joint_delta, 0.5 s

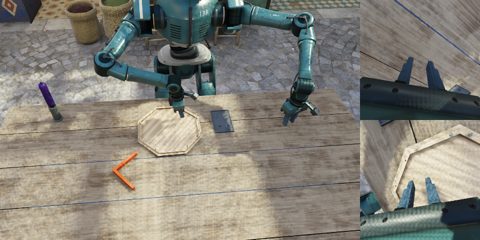R joints 79 32 -105 112 -101 65 -2, 354 -53 65, -7 19 -98, 99 -11 -9, 24. L joints 102 59 -125 80 -79 67 37, 494 421 113, 0 0 -100, 34 -94 0, 30. Torso joints 394. Base. Camera 1289 -153 1064, -66 6 -75, 9 100 0

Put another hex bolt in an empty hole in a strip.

R384446553479385254496500 L503501501501500504500500 T497 B500500500
